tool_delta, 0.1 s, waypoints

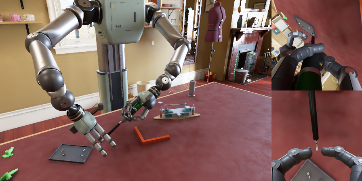R -159 437 620, 42 86 28, 54 0 -84, 15, tips 0 -17 128, 23 102 129, 0 16 130, -23 103 129. L -36 384 693, -70 52 -49, 70 62 -35, 22, tips 0 11 145, 23 5 140, 0 -29 148, -23 4 140. Base. Camera 1256, -1 35 94, 100 2 0

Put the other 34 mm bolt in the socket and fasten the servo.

R501500501500500500499t500500500i500500501m500500500r500500500 L494490440489512514486t500475486i500498500m500537485r500501500 B500500500
